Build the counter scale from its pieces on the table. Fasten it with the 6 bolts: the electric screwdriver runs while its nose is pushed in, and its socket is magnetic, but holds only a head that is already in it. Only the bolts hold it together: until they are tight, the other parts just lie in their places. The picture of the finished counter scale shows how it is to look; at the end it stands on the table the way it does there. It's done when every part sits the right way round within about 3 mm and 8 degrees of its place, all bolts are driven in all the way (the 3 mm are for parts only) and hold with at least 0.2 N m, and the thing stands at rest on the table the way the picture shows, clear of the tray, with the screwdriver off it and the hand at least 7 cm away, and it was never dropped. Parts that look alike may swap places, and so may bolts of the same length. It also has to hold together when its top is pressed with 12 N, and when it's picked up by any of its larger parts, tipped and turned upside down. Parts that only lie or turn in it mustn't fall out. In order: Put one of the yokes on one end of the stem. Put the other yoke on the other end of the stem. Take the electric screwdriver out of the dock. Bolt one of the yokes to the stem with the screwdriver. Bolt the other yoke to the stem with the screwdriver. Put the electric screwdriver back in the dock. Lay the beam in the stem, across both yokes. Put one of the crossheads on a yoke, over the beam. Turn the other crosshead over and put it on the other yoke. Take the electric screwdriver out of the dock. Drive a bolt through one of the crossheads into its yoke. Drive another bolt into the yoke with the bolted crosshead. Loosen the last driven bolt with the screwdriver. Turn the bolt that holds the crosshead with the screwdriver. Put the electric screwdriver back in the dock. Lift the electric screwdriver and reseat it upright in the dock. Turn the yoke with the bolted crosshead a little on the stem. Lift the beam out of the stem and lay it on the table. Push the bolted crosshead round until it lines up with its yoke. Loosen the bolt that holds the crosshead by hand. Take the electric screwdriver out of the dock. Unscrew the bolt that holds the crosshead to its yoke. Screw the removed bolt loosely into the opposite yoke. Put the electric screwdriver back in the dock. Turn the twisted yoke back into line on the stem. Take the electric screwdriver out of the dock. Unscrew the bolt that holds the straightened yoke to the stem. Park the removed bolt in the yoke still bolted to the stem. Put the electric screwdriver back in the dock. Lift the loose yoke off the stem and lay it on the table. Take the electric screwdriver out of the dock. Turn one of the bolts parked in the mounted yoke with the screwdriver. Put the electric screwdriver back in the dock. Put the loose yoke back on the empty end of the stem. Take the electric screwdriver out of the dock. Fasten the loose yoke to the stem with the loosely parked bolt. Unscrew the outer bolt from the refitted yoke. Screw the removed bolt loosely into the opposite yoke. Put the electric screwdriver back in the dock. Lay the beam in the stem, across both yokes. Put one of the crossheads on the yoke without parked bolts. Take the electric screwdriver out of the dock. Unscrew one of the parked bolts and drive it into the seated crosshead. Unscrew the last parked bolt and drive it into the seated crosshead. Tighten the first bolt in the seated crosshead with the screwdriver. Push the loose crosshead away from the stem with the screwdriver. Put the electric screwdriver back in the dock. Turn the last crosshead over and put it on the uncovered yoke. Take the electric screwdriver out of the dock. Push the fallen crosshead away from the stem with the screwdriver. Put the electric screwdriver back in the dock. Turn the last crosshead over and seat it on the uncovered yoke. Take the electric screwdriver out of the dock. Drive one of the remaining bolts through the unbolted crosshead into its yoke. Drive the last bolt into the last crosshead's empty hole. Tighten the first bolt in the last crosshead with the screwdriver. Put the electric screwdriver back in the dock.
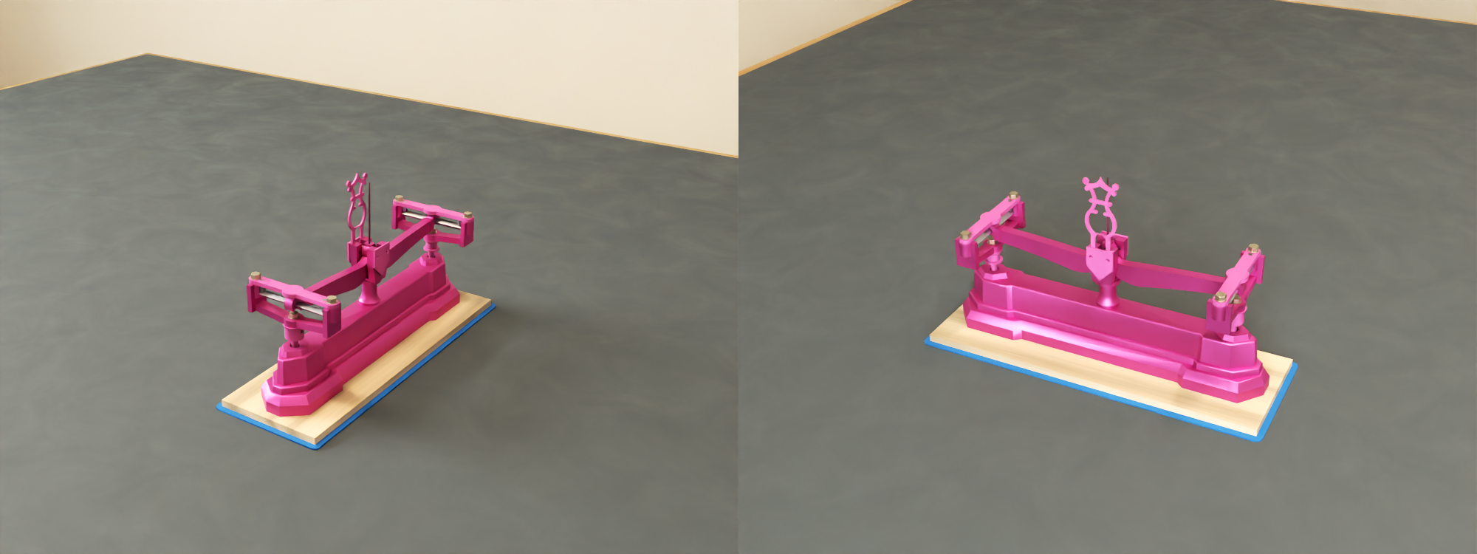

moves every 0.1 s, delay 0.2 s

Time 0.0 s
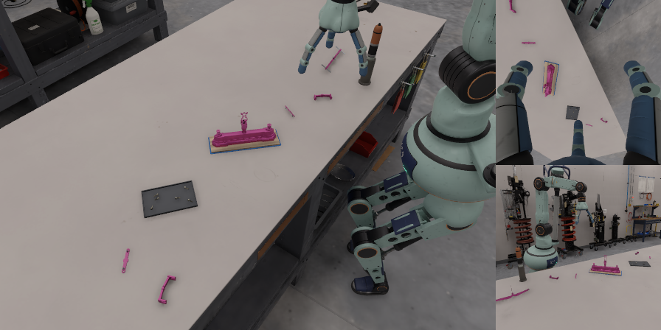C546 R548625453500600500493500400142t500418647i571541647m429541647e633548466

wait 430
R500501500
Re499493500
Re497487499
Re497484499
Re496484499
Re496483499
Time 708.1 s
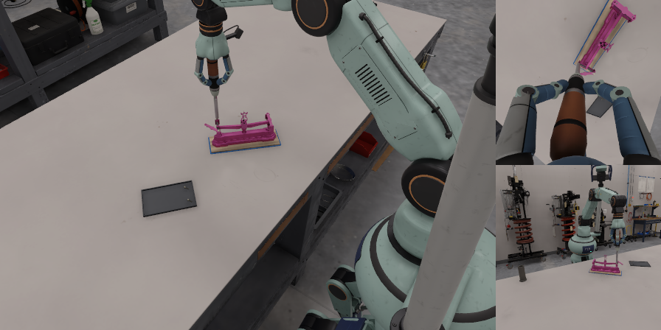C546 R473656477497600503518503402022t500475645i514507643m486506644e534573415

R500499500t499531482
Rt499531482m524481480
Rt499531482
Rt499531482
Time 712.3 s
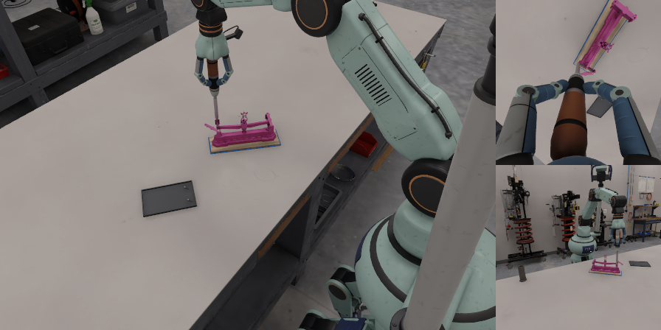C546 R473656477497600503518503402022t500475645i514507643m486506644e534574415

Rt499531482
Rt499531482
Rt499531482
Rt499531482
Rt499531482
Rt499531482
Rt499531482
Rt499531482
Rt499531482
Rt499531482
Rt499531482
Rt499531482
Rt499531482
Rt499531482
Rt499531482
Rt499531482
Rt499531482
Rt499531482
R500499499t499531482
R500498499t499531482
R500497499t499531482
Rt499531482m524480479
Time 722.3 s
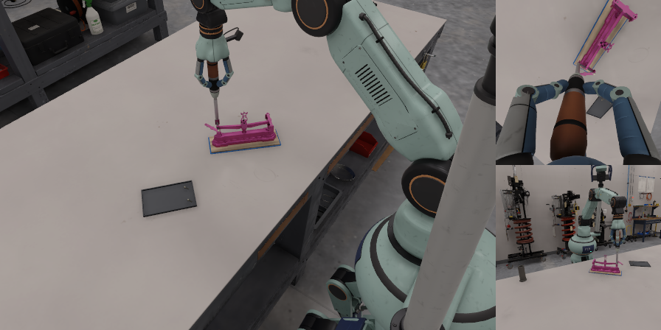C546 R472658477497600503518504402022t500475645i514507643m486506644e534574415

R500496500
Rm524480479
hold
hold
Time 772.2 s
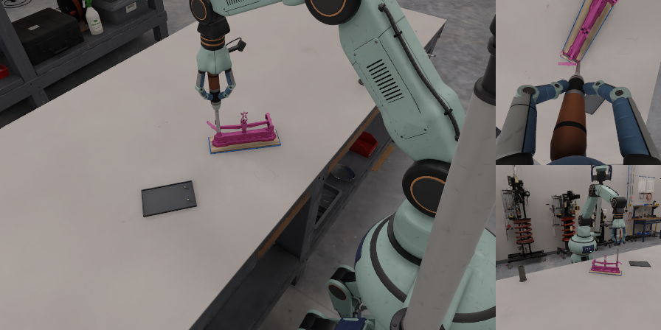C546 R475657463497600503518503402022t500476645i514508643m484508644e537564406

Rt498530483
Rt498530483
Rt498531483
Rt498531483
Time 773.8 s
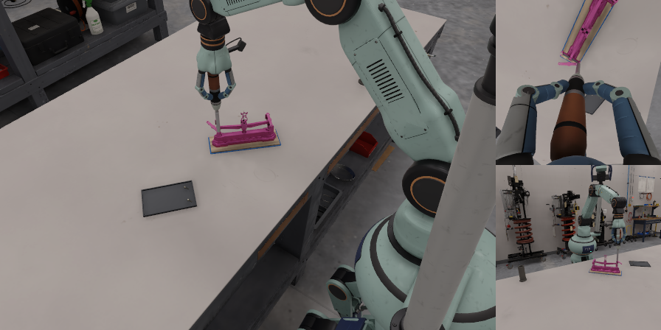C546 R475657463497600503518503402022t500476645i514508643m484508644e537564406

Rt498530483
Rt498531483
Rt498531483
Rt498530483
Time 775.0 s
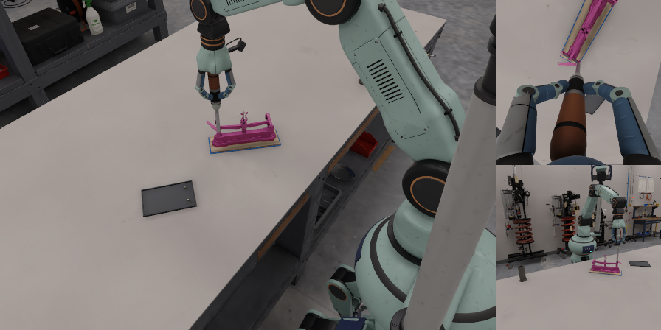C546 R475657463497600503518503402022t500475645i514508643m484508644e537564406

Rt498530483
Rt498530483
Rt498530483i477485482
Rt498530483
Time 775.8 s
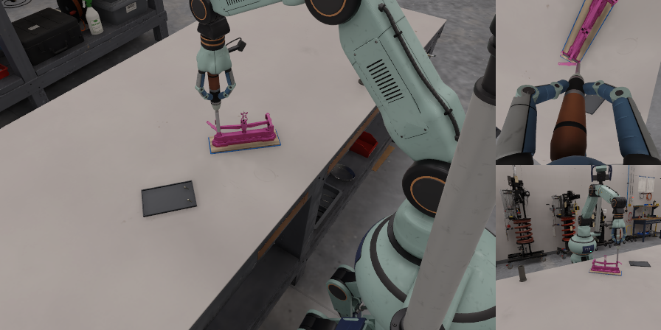C546 R475657463497600503518503402022t500475645i514508643m484508644e537564406

R500495500t498531483
R500491500t498531483
R500488500500503500500t498530483
R500488500500507500500t498530483
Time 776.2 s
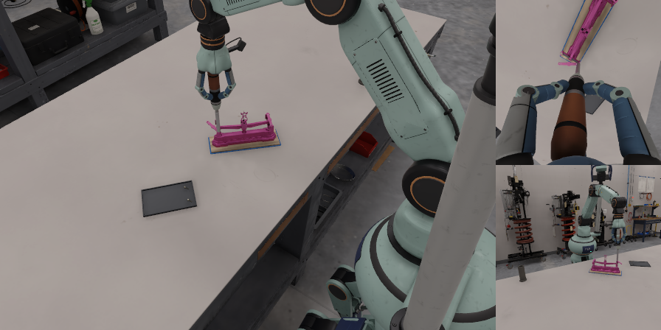C546 R475657463497600503518503402022t500476645i514508644m484508644e538564406

R499490501499513501500t498530483
R499493502499520501500t498530483
R500496504499526501500t498531483
R500498504499530501500t498530483m531479473
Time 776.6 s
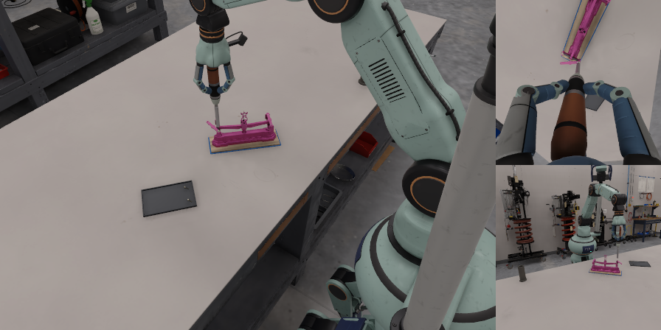C546 R475652463497600502502502400022t500476645i514508643m484508644e538563406

R500499504499532501500t498530483
R500499504499533501500t498530483
R500499504499533501500t498530483
R500499504499533501500t498530483
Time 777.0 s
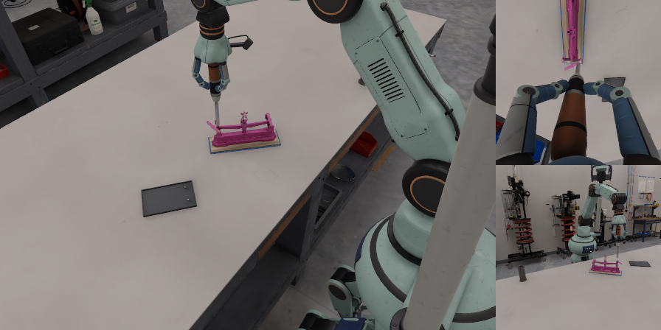C546 R475651465497600503457501410022t500476645i514508643m484508644e538564407

R500499504498533501500t498530483
R501499504498532501500t498530483
R501499504499533501500t498530483
R500499504499533501500t498530483
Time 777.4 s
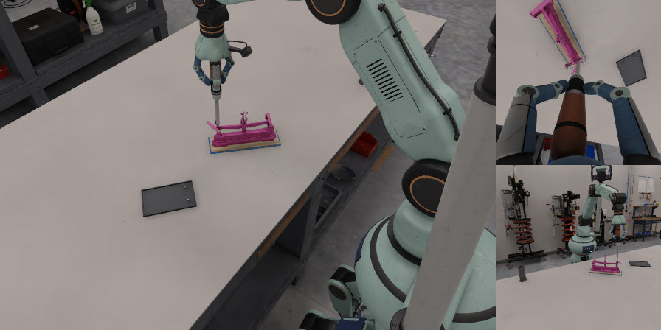C546 R474651466497600502422499437022t500476645i514508643m484508644e538564408

R500499504499533501500t498530483
R501499505498533501500t498530483
R501499504498533501500t498530483
R501500504498533500500t498530483
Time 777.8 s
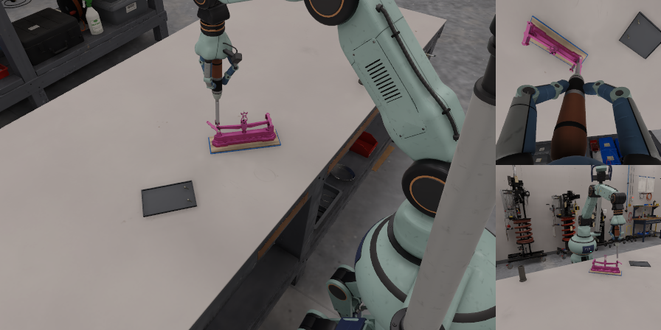C546 R475651468496600502402497483022t500476645i514508643m484508644e538565409

R501500503499533500500t498530483
R500500503499533501500t498530484
R501500503498533501500t498530484
R501500503498532500500t498530483
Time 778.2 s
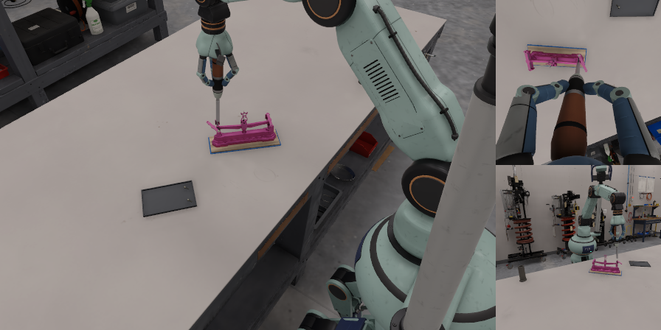C546 R475651470497600502408496539022t500475645i514508643m484508644e537567410

R501500503499533500500t498530483
R501499503499533500500t498530483
R501499503498533501500t498531483
R501500503498533501500t498530483
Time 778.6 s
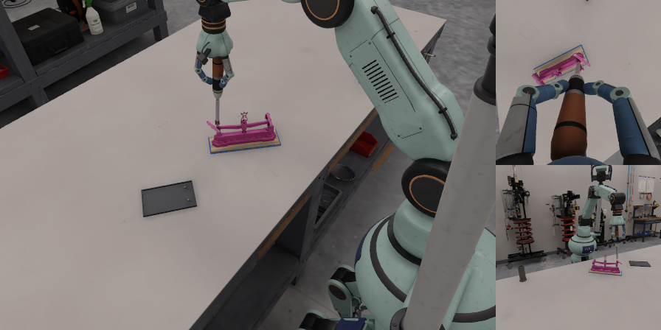C546 R475652472497600501439498579022t500475645i514508643m484508644e537568411

R501500503499533500500t498530484
R500500502499533500500t498530483
R500500502498533500500t498531483
R500501503498532500500t498531483
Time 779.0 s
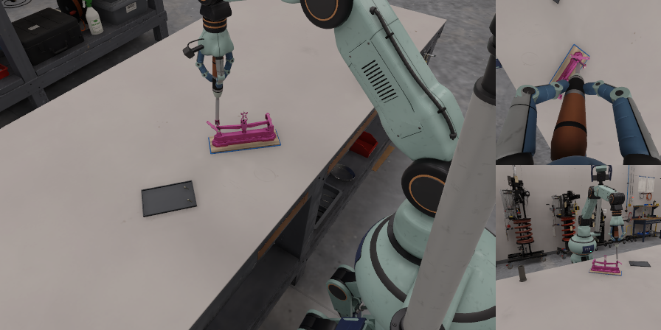C546 R476652473497600500485499599022t500475645i513508643m484508644e537569412

R499501503499533500500t498530484
R499500502499533500500t498530484
R499500501498533500500t498530484
R499500502498533500500t498531483
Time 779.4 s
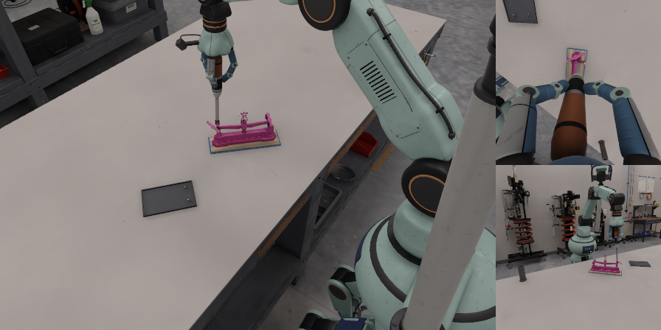C546 R475653474497600499529501596022t500476645i513508643m484508644e536570413

R499501503499533500500t498531483
R500501502499533500500t498530483
R500500502498533500500t498530484
R499500503498533500500t498530484
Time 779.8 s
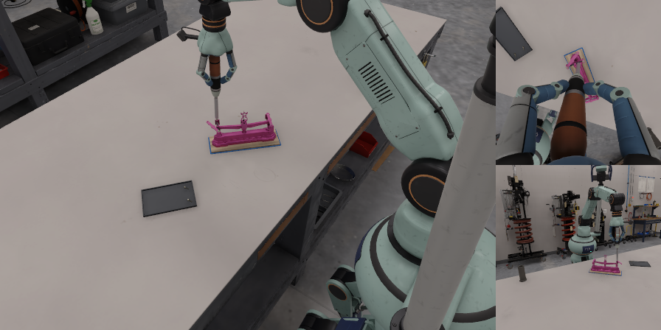C546 R475653475497600499576503565022t500476645i513508643m484508644e536571414

R499501503499533500500t498530483
R499501503499533500500t498530483
R499500502499532500500t498530483
R499500503498532500500t498530483
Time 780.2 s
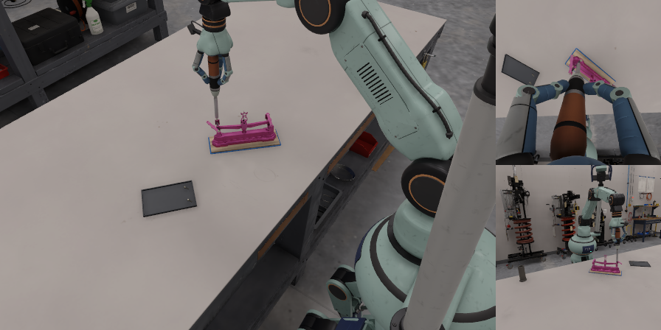C546 R475654476496600498597504526022t500476645i513508643m484508644e535573415

R499501503498531500500t498530483
R499501503499527500500t498530483
R499500502499520500500t498530484
R500499501500514500500t498530484
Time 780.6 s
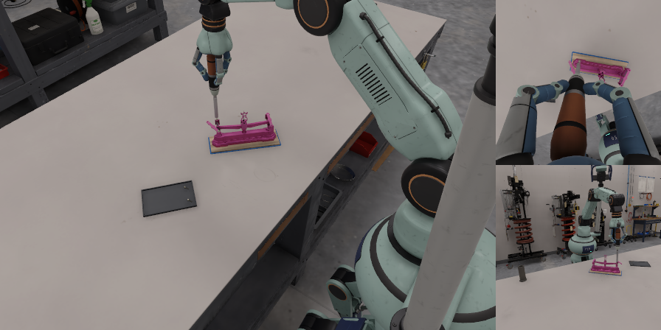C546 R474654477496600498596504472022t500476645i513508643m484508644e535574416

R500499500500508500500t498530483
Rt498530483
Rt498530483
Rt498530484
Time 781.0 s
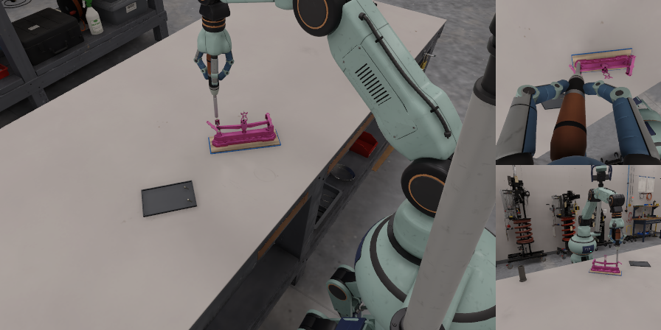C546 R474655478495600498589503455022t500476645i513508643m484508644e535574417

Rt498530484
Rt498530484
Rt498530483
Rt498530483i477484482
Rt498530483
Rt498530483
Rt498530483
Rt498530483
Rt498530483
Rt498530483
Rt498530483
Rt498530483
Rt498530483
Rt498530483
Rt498530483
Rt498530483
Rt498530483
Rt498530483
Rt498530483
Rt498530483
Rt498530483
Rt498530483
Rt498530483
Rt498530483
Rt498530483
Rt498530483
Rt498530483i477484481
Rt498530483
Rt498530483m532479472
Rt498530484
Rt498530484m531479473
Rt498530483
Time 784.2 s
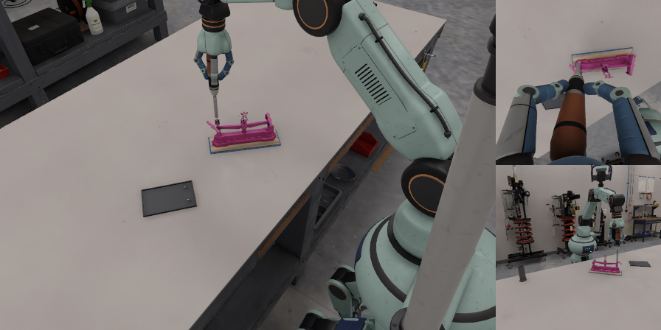C546 R474655478495600498589503455022t500475645i514508643m485508644e535574417

Rt498530483m532479472
Rt498530483
Rt498530483
Rt498530483
Rt498530483
Rt498530483
Rt498530483
R501500500t498530483
Rt498530483
R500501501t498530483
R500502502t498530483
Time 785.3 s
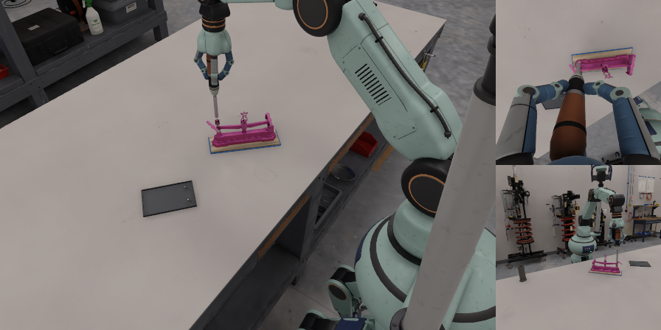C546 R474655478495600498589503455022t500475645i514508643m485508644e535574417

R501503502t498530484
R501503501t498530484
R501503500t498530484
R500503500t498530484
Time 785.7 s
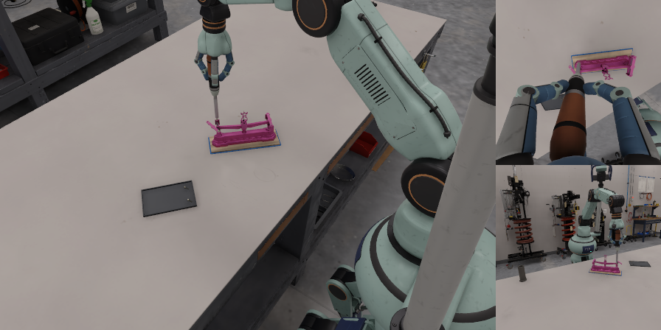C546 R474656479495600498589503455022t500475645i514508643m485508644e535575417

R500503500t498530483
R500499500t498530483i477484482
Rt498530484m531479473
Rt498530483
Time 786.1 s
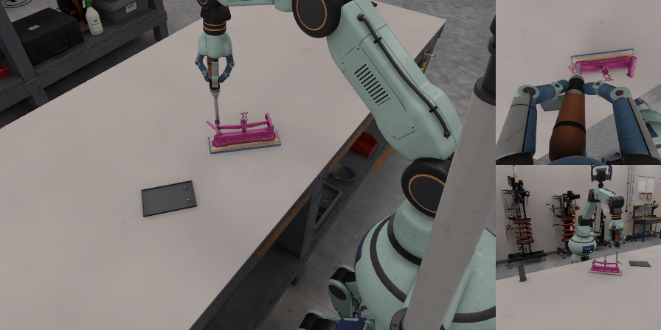C546 R474657479495600498589503455022t500475645i514508643m485508644e535575417

Rt498530483m531479472
Rt498530484
Rt498530484
Rt498530483
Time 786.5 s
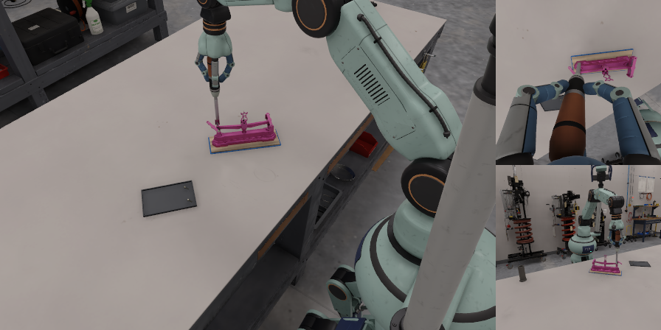C546 R474657479495600498589503455022t500475645i514508643m485508644e535575417

Rt498530483
Rt498530483
Rt498530483
Rt498530483
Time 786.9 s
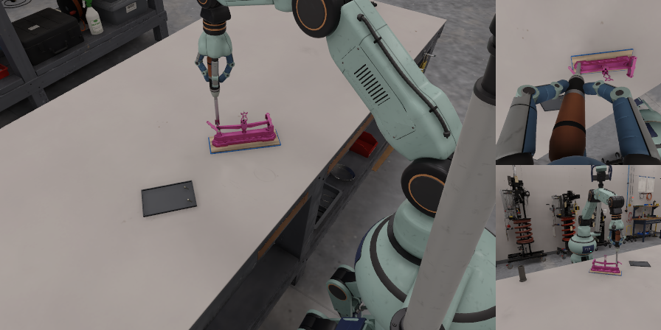C546 R474657479495600498589503455022t500475645i514508643m485508644e535575417

Rt498530483
Rt498530483
Rt498530483
Rt498530483
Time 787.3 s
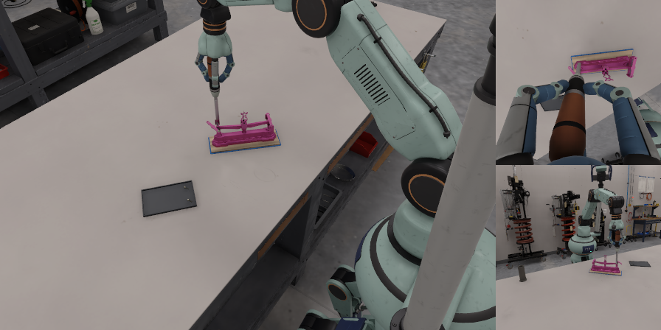C546 R474657479495600498589503455022t500475645i514508643m485508644e535575417

Rt498530483
Rt498530483i477485482
Rt498530483
Rt498530483
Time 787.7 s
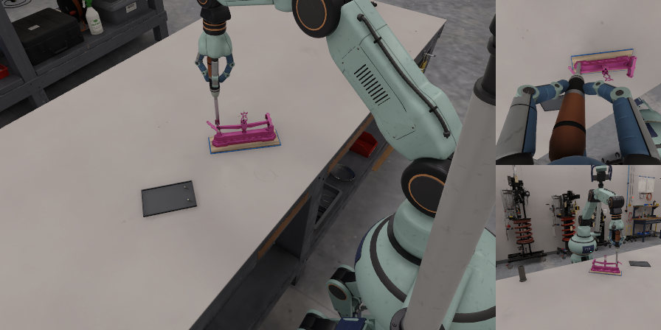C546 R474657479495600498589503455022t500475645i514508643m485508644e535575417

Rt498530483
Rt498530483
Rt498530483
Rt498530483
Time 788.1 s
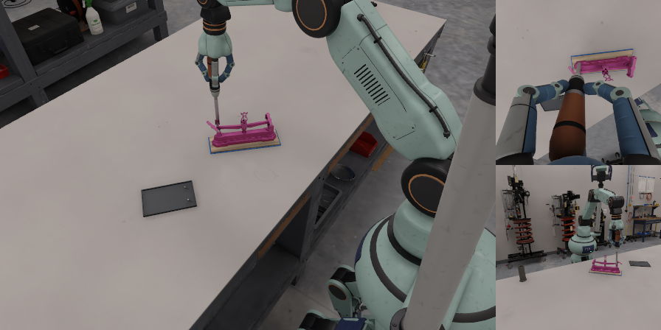C546 R474657479495600498589503455022t500475645i514508643m485508644e535575417

Rt498530483
Rt498530483
Rt498530483
R500498500t498530483
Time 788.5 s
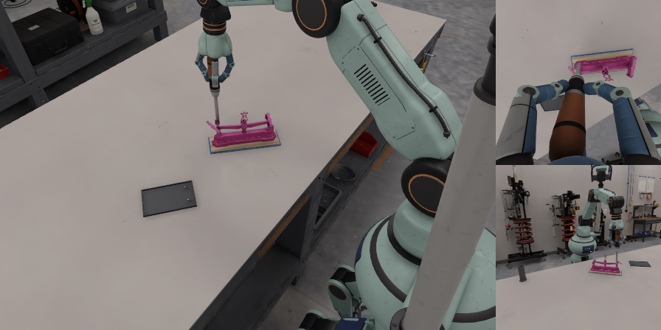C546 R474657479495600498589503455022t500475645i514508643m485508644e535575417

R500497500t498530483
R500497499t498530483
R499498499t498530483
R499500499t498530483
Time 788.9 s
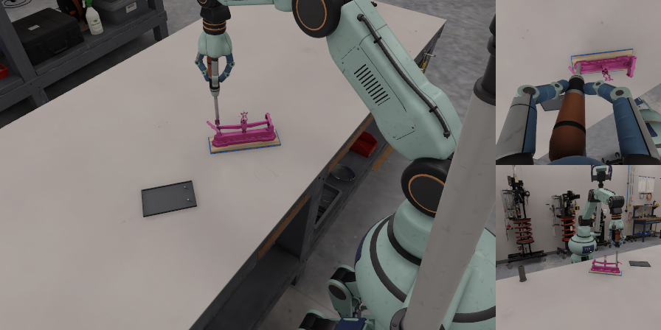C546 R474656479495600498589503455022t500475645i514508643m485508644e535575417

R500502499t498530483
R500502500t498530483
R500502500t498530483
R500499500t498530483m531479473
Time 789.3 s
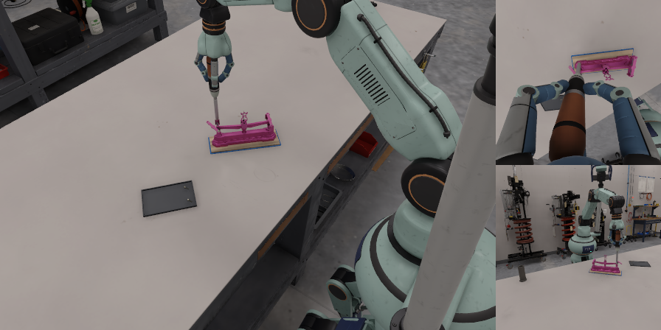C546 R474657478495600498589503455022t500475645i514508643m485508644e535575417

Rt498530484m530479475
Rt498530484m530479474
Rt498530483m531479473
Rt498530483
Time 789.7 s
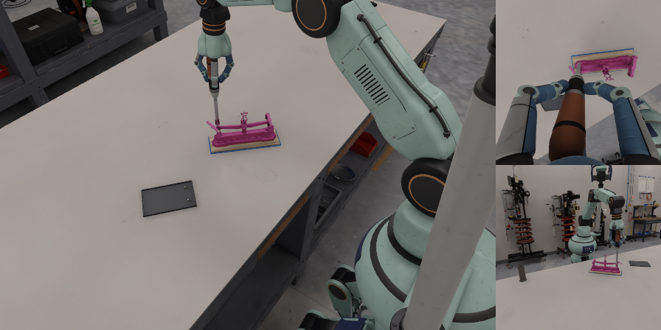C546 R474657478495600498589503455022t500475645i514508643m485508644e535575417

Rt498530483
Rt498530483m530479473
Rt498530483
Rt498530483
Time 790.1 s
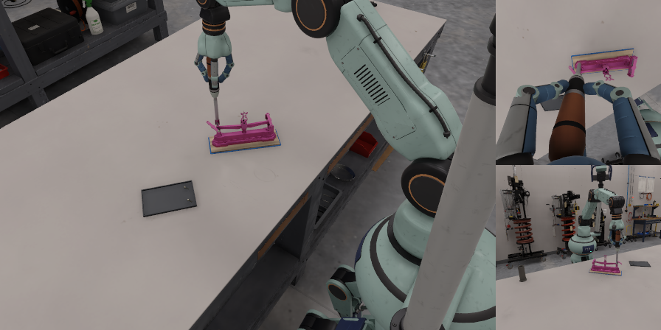C546 R474657478495600498589503455022t500475645i514508643m485508644e535575417

Rt498530483
Rt498530483
Rt498530483
Rt498530483
